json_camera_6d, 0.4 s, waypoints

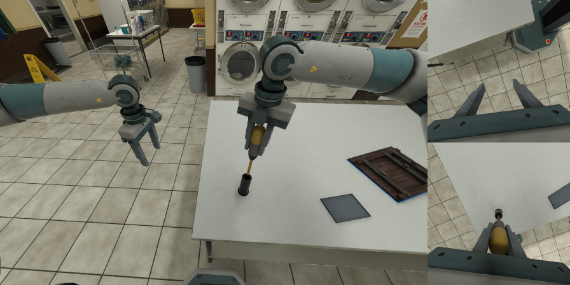R 129 17 493, 0 72 70, 84 38 -39, 35. L -243 45 607, 0 72 70, -23 68 -70, 80. Base. Camera 630, 0 -72 -70
{"right": {"position": [0.129, 0.017, 0.493], "rotation": [0.547, -0.585, 0.599, 0.837, 0.381, -0.392], "gripper": 0.035}, "left": {"position": [-0.243, 0.045, 0.607], "rotation": [0.973, 0.159, -0.165, -0.229, 0.678, -0.699], "gripper": 0.080}, "base": [0.000, 0.000, 0.000]}

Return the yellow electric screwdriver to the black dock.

{"right": {"position": [0.130, 0.066, 0.538], "rotation": [0.546, -0.586, 0.599, 0.837, 0.380, -0.392], "gripper": 0.025}, "left": {"position": [-0.243, 0.045, 0.607], "rotation": [0.973, 0.160, -0.165, -0.229, 0.678, -0.698], "gripper": 0.080}, "base": [0.000, 0.000, 0.000]}
